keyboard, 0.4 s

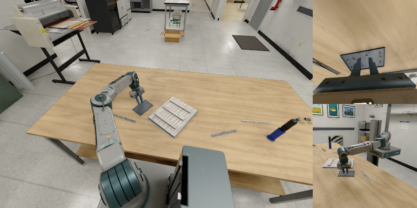R -130 738 711, 22 94 -25, 75 0 66, 22. Base. Head -80 47. Camera 775, 0 73 68, 100 0 0

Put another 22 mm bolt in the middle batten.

> d3 f4 w1 x13
